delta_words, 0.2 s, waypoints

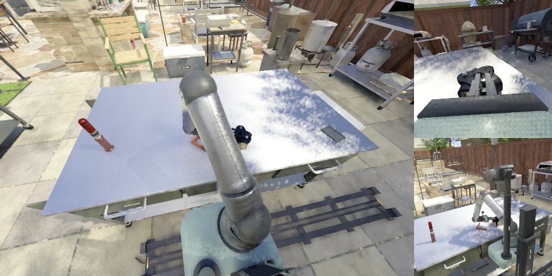R 132 557 472, 99 14 -7, -7 4 -100, 10. Base. Head -13 52. Camera 652, 0 78 62, 100 0 0

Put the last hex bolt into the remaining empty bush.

R left 1 down 1 away 1 tipaway 0 close 10
